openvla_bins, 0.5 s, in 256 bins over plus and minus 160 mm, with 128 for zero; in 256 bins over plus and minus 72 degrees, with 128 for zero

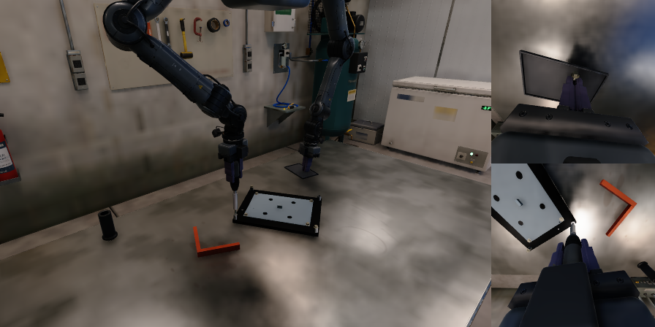R -38 42 958, 1 91 40, -61 33 -72, 32. L 294 25 1398, -9 93 35, 54 34 -77, 5. Base. Camera 608, -1 -92 -40

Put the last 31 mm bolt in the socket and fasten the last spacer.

129 134 131 128 128 128 59 128 128 128 128 128 128 0 128 128 128
